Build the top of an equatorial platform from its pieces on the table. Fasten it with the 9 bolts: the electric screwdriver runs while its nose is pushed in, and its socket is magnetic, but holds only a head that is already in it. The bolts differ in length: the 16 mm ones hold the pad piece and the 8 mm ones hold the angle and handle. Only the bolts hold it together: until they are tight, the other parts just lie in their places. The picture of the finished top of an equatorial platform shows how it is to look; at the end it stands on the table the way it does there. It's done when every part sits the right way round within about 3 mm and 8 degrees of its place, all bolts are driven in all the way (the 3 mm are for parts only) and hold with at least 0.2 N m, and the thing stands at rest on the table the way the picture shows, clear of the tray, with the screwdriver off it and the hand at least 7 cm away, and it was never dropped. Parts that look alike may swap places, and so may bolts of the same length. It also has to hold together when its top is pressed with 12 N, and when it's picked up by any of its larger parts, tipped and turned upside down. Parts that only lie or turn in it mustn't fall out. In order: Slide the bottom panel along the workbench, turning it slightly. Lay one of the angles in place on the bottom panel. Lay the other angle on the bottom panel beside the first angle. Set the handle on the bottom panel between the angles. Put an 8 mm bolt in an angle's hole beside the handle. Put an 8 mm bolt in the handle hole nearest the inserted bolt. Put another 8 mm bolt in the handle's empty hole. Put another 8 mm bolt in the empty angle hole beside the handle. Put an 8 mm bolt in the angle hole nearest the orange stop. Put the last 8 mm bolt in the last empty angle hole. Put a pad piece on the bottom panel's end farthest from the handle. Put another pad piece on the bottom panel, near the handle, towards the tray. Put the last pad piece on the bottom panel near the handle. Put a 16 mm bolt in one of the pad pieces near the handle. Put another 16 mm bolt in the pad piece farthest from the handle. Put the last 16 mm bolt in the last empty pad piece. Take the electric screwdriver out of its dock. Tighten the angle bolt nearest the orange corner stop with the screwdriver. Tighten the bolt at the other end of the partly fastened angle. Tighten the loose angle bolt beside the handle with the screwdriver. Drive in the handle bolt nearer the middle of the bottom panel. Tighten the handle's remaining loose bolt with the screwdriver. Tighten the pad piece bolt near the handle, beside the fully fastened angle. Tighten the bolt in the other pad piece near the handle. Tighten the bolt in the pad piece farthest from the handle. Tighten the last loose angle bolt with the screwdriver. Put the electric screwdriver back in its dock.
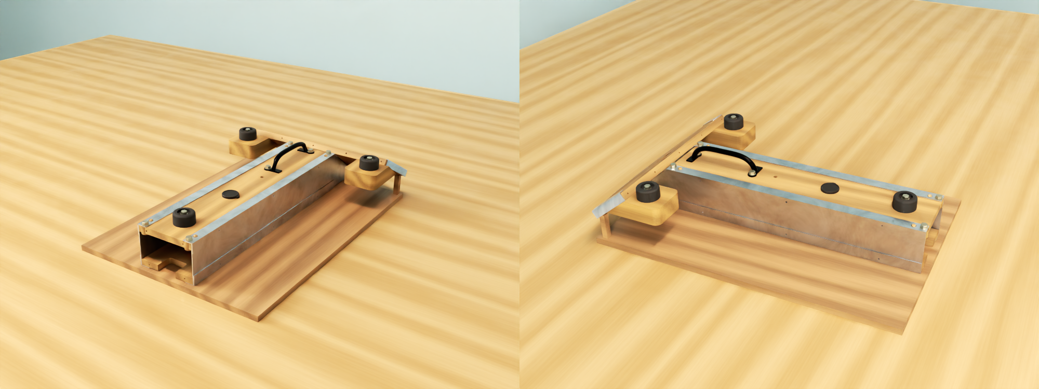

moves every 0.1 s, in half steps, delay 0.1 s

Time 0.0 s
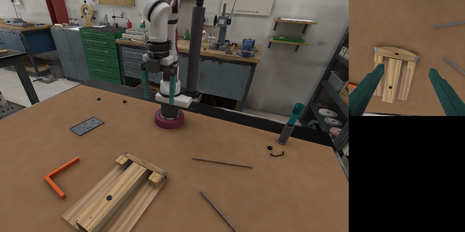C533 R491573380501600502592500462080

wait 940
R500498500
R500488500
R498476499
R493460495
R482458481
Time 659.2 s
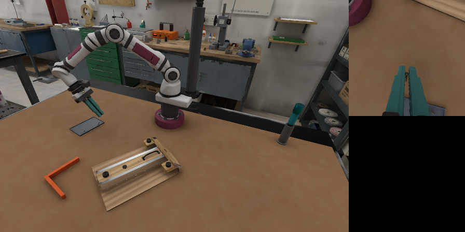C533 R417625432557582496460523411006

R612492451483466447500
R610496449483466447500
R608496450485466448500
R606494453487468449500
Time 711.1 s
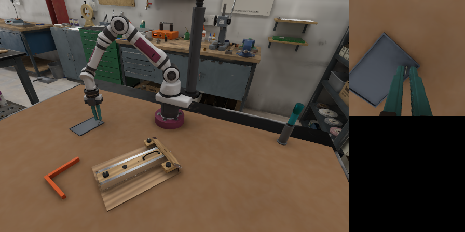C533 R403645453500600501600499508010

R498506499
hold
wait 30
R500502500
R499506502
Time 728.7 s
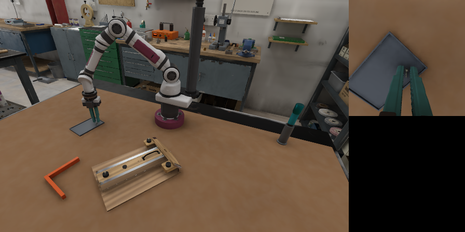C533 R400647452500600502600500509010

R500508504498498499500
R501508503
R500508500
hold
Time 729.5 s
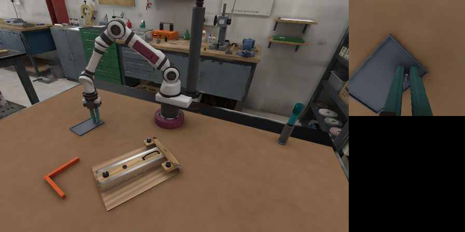C533 R400650453500600499599500511010

R500500500500500500497
hold
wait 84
R500498500
R500490500
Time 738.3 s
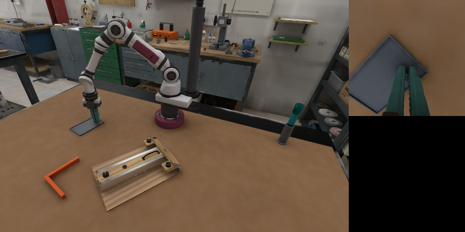C533 R400650453501600499599500511006

R498478499499500502500
R498456499501498503500
R502434496502496505500
R506416485504488510500
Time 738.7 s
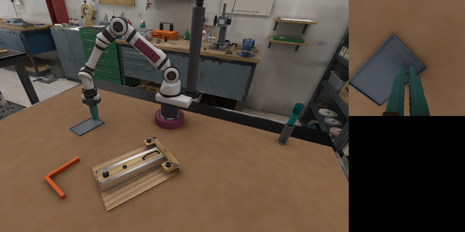C533 R400643453499600500599501512006

R512412470508480516500
R522430442513472525500
R531454422514468528500
R535476417514468528500
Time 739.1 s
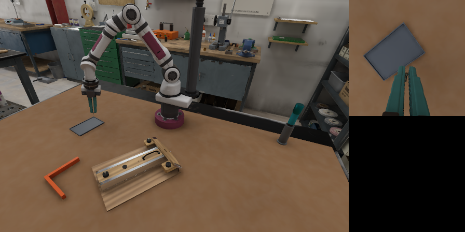C533 R403627445483598506595515527006

R534488423511470524500
R531494431509474521500
R527498440507476518500
R528502444507478518500
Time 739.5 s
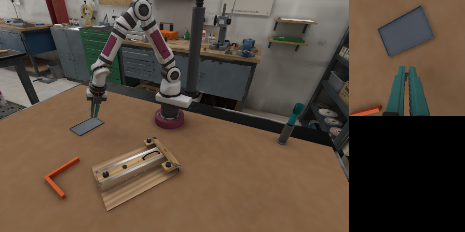C533 R409625430465593509584527547006

R530502443509478519500
R538502440509476521500
R542500435510474524500
R551498426513470527500
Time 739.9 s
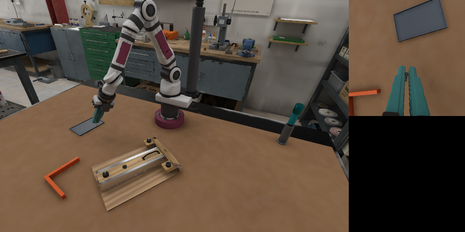C533 R416625419449586509570535562006

R559496416514466530500
R569494412515462532500
R576492417516460535500
R581492421516460535500
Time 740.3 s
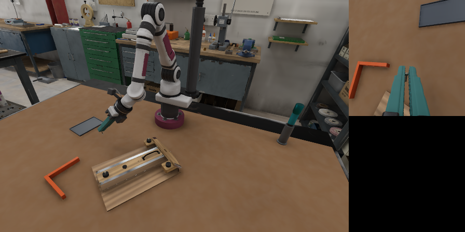C533 R428624402430571502544540580006

R583494426517462533500
R589498433518462534500
R594500437518460536500
R598500441518460536500
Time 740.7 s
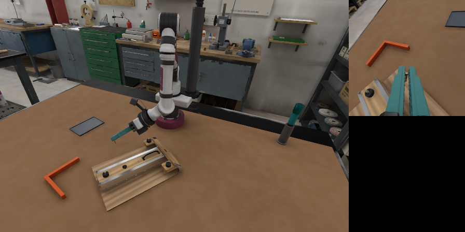C533 R446622388415552488509537593006

R602498449518460536500
R607498458518462536500
R611498464518462536500
R612500471518462536500
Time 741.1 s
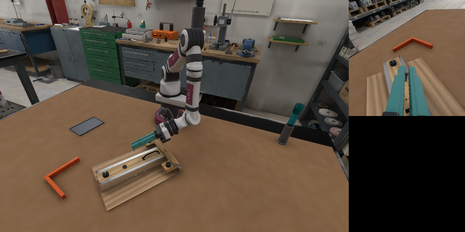C533 R464622379410534471479525594006

R610502475518462534500
R608504480516468529500
R598508483512476522500
R576518489507484514500
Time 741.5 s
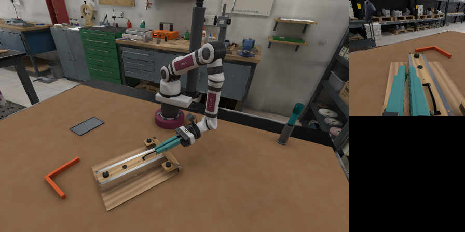C533 R489622373415516449449505586006

R551526491505492509500
R526530496
R506528500
R497522501
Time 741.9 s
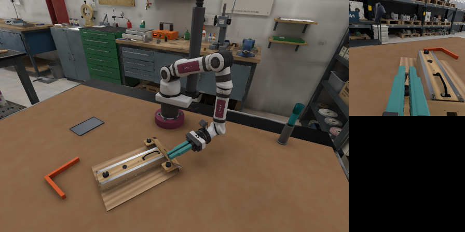C533 R498627371417513445445500583006

R498516499
R499512497
R500508500
R500504500
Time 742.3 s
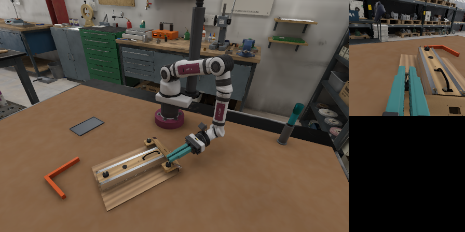C533 R498630371417513445445500583006

R500502500
hold
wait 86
R500502500
R499504502
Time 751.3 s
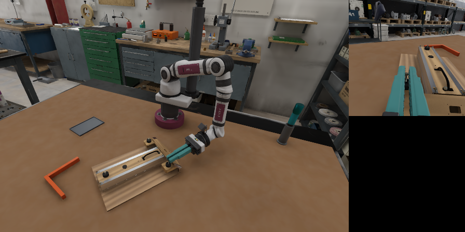C533 R498630371417513445445500583006

R499506502
R499506502
hold
hold
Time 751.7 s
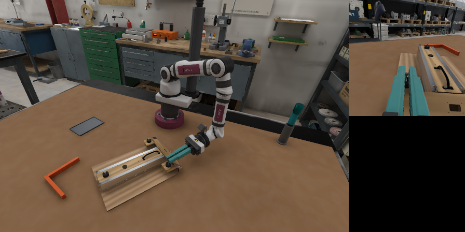C533 R498631371417513445445500583006

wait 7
R500502500
R500504500
R500506500
R500506500
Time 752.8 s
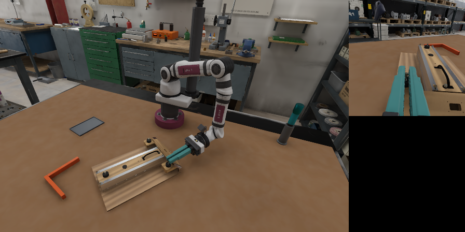C533 R498632371417513445445500583006

R500506500
R500506500
R500506500
hold
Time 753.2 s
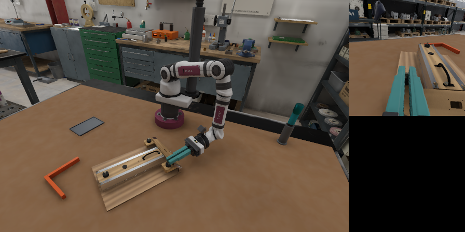C533 R498633371417513445445500583006

hold
hold
hold
hold
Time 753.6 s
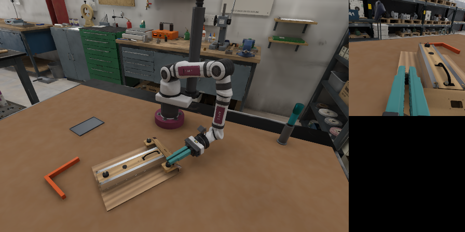C533 R498633371417513445445500583006

hold
hold
hold
hold
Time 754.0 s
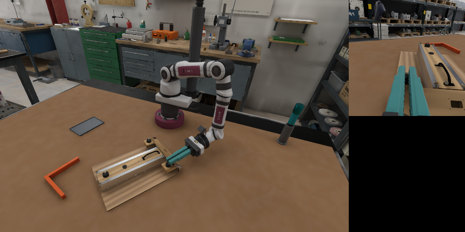C533 R498633371417513445445500583006

hold
hold
hold
hold
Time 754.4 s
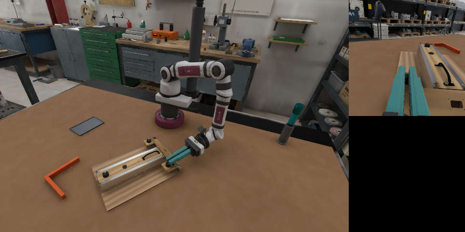C533 R498633371417513445445500583006

hold
hold
hold
hold
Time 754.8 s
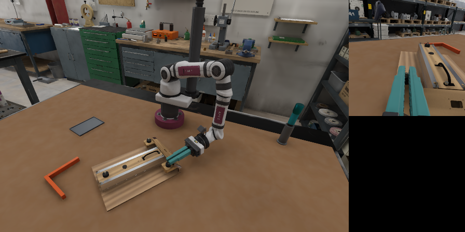C533 R498633371417513445445500583006

hold
hold
hold
hold
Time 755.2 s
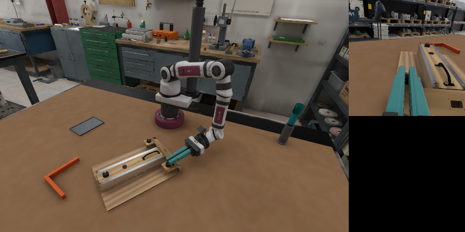C533 R498633371417513445445500583006

hold
hold
hold
hold
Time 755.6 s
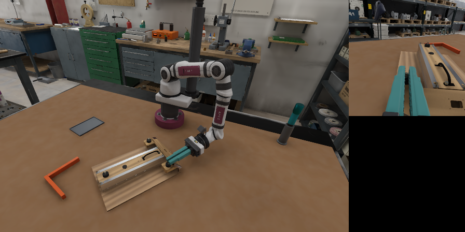C533 R498633371417513445445500583006

hold
hold
hold
hold
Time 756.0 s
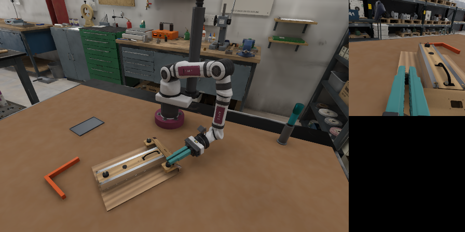C533 R498633371417513445445500583006

hold
hold
hold
hold
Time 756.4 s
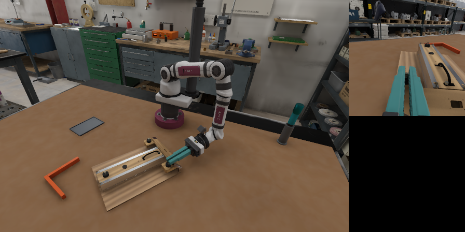C533 R498633371417513445445500583006

hold
hold
hold
hold
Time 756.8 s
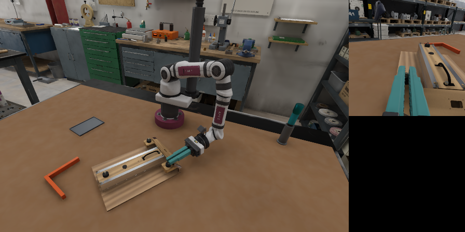C533 R498633371417513445445500583006

R500500500500500500504
hold
hold
hold
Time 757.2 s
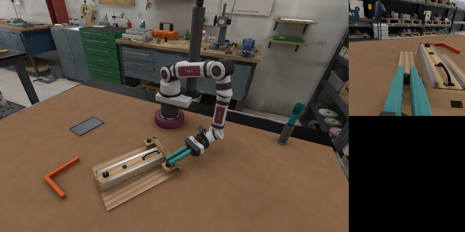C533 R498633371417513445445500583010

hold
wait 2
R502494501
R505484504500500500540
R507464505499500497540
